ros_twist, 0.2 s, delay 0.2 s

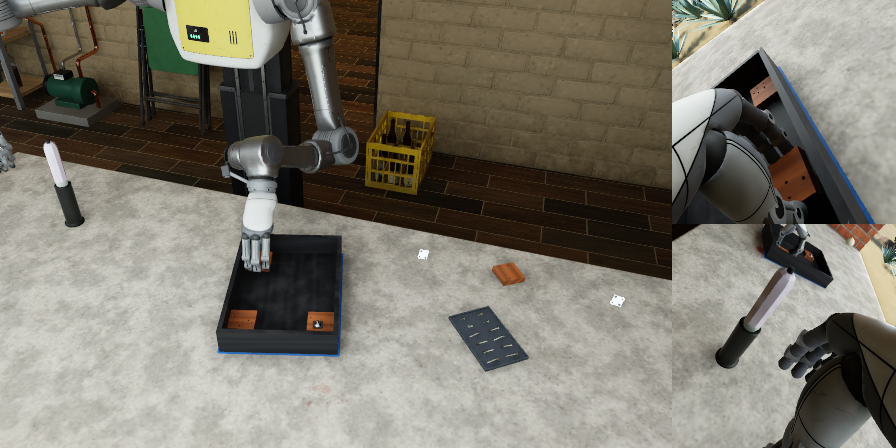R 586 -369 184, 0 0 -100, 17 98 0, 79, tips 11 4 134, 25 98 136, 6 99 136, -11 99 131. L 571 295 44, -1 0 -100, -96 -29 1, 45, tips 14 -21 134, 25 -82 135, 6 -83 135, -11 -82 132. Base. Camera 1458 774 863, -77 -25 -59, -31 95 0

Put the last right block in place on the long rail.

right_twist: {linear: {x: 0.000, y: 0.000, z: 0.000}, angular: {x: 0.00, y: 0.00, z: 0.00}}
right_gripper: {position: 0.079}
right_thumb: {thumb_x: 0.000, thumb_y: 0.000, thumb_z: 0.000}
right_index: {index_x: 0.000, index_y: 0.000, index_z: 0.000}
right_middle: {middle_x: 0.000, middle_y: 0.000, middle_z: 0.000}
right_ring: {ring_x: 0.000, ring_y: 0.000, ring_z: 0.000}
left_twist: {linear: {x: 0.000, y: 0.000, z: 0.000}, angular: {x: 0.00, y: 0.00, z: 0.00}}
left_gripper: {position: 0.031}
left_thumb: {thumb_x: 0.000, thumb_y: 0.000, thumb_z: 0.000}
left_index: {index_x: 0.000, index_y: 0.000, index_z: 0.000}
left_middle: {middle_x: 0.000, middle_y: 0.000, middle_z: 0.000}
left_ring: {ring_x: 0.005, ring_y: -0.003, ring_z: 0.000}
cmd_vel: {linear: {x: 0.000, y: 0.000}, angular: {z: 0.00}}
